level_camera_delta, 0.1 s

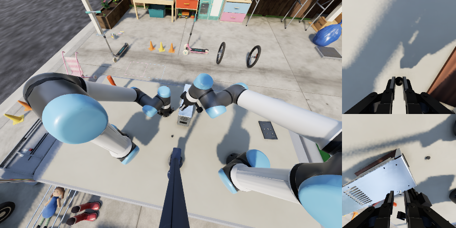R 85 631 403, -20 97 15, -66 -2 -75, 22. L -39 794 433, 0 100 0, 98 0 19, 15. Camera 846, 0 87 49, 100 0 0

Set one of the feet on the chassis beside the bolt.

R535499496491507502501 L509458497500491500485
